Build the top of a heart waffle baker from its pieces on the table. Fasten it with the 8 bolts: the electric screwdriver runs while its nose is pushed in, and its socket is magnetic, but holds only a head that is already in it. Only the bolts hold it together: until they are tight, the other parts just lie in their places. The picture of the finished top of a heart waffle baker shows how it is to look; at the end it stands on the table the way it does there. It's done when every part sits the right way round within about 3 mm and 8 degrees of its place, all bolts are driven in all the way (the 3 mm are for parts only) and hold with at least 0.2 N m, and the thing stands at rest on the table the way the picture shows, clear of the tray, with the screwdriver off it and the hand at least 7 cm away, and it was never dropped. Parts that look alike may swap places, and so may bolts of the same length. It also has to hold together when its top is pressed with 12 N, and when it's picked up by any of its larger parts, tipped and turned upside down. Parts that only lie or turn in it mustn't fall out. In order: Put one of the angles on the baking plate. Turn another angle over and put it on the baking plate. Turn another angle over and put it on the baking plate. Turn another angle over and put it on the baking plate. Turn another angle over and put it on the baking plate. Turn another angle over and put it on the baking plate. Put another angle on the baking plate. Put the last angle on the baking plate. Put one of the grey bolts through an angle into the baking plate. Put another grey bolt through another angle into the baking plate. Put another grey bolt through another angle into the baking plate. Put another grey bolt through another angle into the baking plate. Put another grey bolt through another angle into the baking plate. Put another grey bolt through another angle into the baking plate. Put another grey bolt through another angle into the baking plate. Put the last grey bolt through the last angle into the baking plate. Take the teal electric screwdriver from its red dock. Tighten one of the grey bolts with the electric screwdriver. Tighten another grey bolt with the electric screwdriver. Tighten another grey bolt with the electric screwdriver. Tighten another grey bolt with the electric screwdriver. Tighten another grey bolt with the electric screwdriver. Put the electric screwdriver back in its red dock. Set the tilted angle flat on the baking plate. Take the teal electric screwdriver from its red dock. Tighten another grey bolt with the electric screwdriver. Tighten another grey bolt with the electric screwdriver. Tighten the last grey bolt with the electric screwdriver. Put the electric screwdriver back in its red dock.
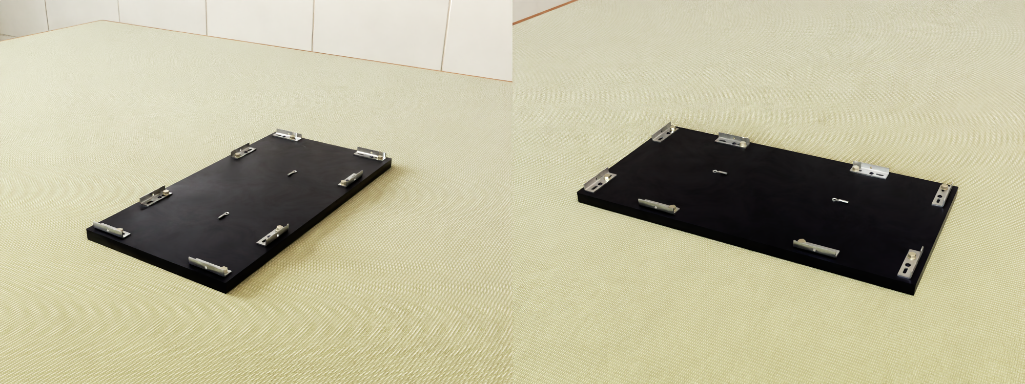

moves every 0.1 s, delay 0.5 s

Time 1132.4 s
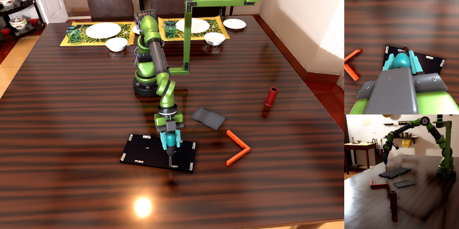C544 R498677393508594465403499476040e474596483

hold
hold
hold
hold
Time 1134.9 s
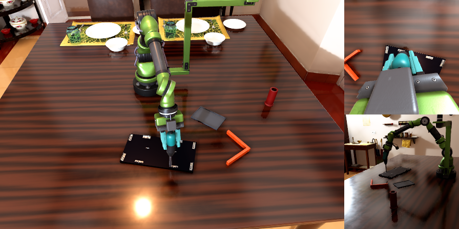C544 R498676393507594465403498476040e475596484

R514506504497499513500
R510505502497500510500
R507503501498500506500
R503502500499500503500
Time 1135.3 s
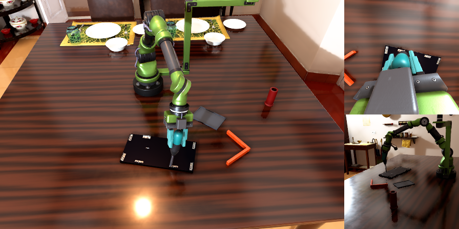C544 R504676394492592462404482477040e483597485

R501500500
R501498500
R501496500
R501493500500499499500
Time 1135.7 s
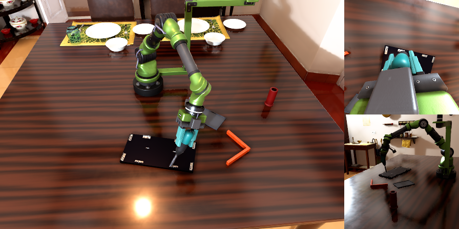C544 R510678396474587458410463478040e494601486

R499490500500499498500
R493486500501501495500
R487483501502501492500
R478485506502502489500
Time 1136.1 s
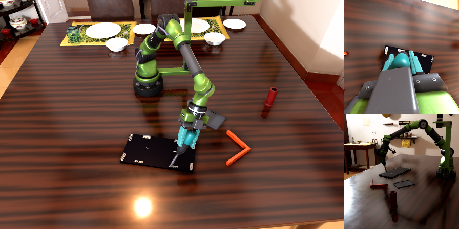C544 R511678396472586457411461479040e495601486

R469490513502504488500
R461494519501506487500
R457495522502507487500
R456496524502507489500
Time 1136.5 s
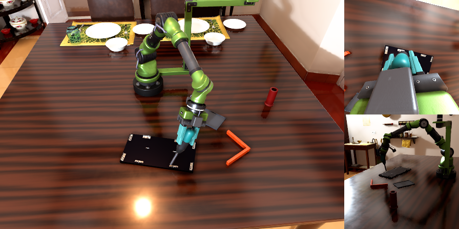C544 R510674396476587458409464478040e492599487

R457498525502507490500
R461499526502507493500
R465499526501507496500
R468500527501507498500
